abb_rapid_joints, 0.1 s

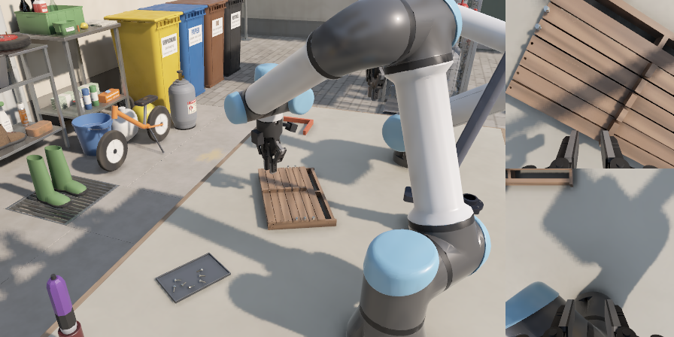R joints -18 -56 131 75 90 -45, 220 -331 1023, -1 0 -100, 45 -89 -1, 30. L joints 34 21 102 123 89 91, 462 -25 865, -1 -2 -100, -83 56 0, 22. Camera 72 1046 1454, 34 -82 -47, -93 -38 -2
T_ROB_R: MoveAbsJ [-18.1,-56.3,130.9,74.6,90.0,-44.7], vmax, fine, tool0;
T_ROB_R: g_MoveTo 30.0;
T_ROB_L: MoveAbsJ [34.4,21.3,101.9,123.3,88.6,90.6], vmax, fine, tool0;
T_ROB_L: g_MoveTo 22.0;

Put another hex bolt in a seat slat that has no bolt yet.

T_ROB_R: MoveAbsJ [-18.0,-56.2,130.9,74.6,90.0,-44.5], vmax, fine, tool0;
T_ROB_L: MoveAbsJ [31.7,19.8,103.8,122.9,85.8,79.3], vmax, fine, tool0;
